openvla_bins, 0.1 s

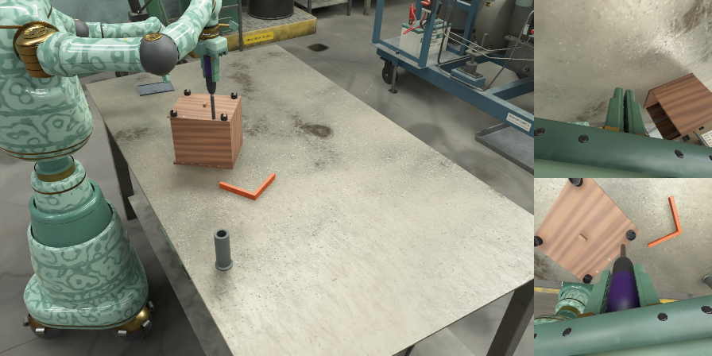R -167 -305 1455, 0 80 59, 74 40 -54, 30. L -401 -392 1950, 25 97 1, 79 -20 -58, 3. Base. Camera 1711, -1 -80 -59

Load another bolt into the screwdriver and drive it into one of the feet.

128 128 128 128 128 128 0 132 130 119 116 120 126 13 128 128 128
